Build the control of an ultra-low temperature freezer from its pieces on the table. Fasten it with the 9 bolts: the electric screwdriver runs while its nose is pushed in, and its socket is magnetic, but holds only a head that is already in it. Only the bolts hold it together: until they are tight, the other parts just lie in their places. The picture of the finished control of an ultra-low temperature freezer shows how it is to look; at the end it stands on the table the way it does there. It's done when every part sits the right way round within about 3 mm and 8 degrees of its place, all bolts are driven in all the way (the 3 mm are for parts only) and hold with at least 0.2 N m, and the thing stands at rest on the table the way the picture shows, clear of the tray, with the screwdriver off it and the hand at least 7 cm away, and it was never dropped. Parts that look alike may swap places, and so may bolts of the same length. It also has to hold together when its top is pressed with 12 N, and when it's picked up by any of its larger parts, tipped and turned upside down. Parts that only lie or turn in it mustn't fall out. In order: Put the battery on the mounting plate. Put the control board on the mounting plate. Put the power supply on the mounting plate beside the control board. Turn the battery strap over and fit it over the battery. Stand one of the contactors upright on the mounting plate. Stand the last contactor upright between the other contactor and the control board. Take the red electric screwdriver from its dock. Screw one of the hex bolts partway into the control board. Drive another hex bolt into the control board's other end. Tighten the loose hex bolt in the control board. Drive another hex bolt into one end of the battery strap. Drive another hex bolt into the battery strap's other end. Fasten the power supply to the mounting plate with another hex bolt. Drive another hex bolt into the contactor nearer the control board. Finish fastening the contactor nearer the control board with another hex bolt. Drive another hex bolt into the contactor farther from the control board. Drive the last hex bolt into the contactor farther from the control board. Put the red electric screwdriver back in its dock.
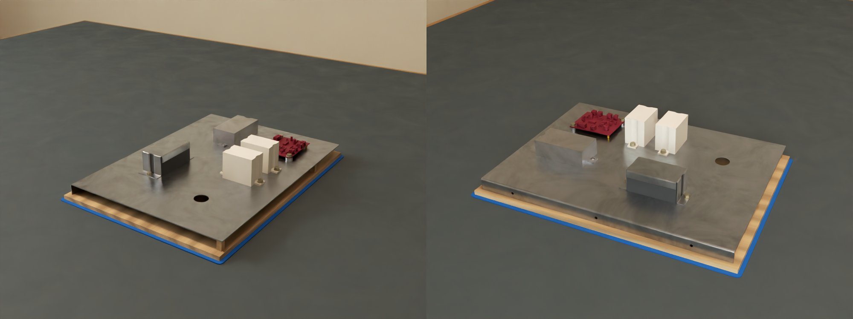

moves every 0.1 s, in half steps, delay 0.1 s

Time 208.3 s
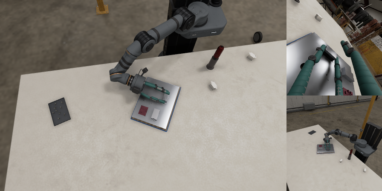C567 R530736348592519465518402493064e501692405

hold
hold
hold
hold
R500502500
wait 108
R500502500500500500517
hold
hold
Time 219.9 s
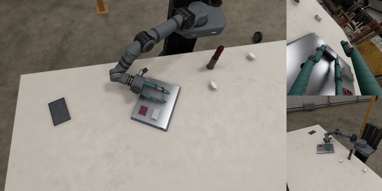C567 R530737348592519465517402493067e501692405

R500500500
hold
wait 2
R500498500
R500496500
R500492500
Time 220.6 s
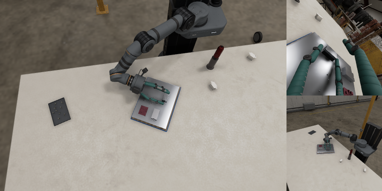C567 R530737348592519465518402493081e501692405

R500486500
R500480500
R500476500
R500480500
R501486502
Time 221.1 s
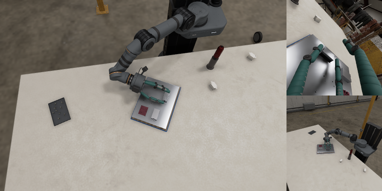C567 R530732348592519465518402493081e502688405

hold
hold
hold
hold
hold
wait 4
